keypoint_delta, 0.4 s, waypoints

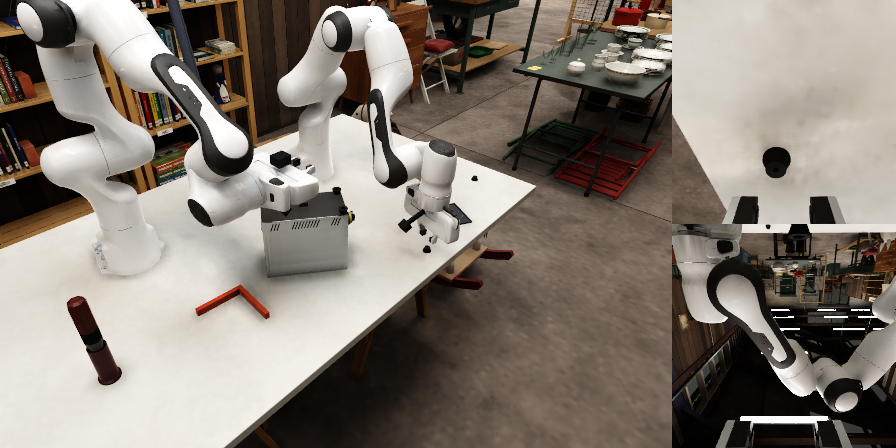R -79 517 959, 70 0 72, -72 0 70, 38. L 271 792 1052, -1 100 0, -51 0 86, 32. Camera 847, 0 58 81, 100 0 0

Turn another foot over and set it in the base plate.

R500500500 L503533496501500498501499499
